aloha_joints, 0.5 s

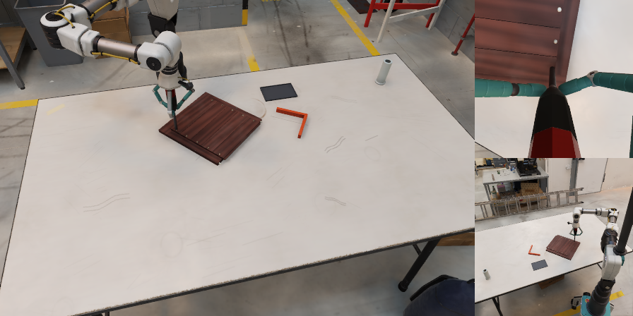R joints 100 103 -98 108 -93 91 -47, 321 -529 863, -6 -2 -100, -61 -79 5, 18, tips 0 -17 167, 14 5 167, -13 6 167. Torso joints 296. Base. Camera 903 -1390 1783, -23 61 -76, 93 36 1
[1.742, 1.806, -1.709, 1.893, -1.627, 1.585, -0.821, 0.10, 0.000, -0.017, 0.167, 0.014, 0.005, 0.167, -0.013, 0.006, 0.167, 0.296, 0.000, 0.000, 0.000]

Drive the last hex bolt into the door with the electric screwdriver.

[1.240, 1.799, -1.347, 1.883, -1.556, 1.438, -0.816, 0.01, 0.000, -0.004, 0.160, 0.000, -0.007, 0.156, -0.004, 0.000, 0.160, 0.306, 0.000, 0.000, 0.000]
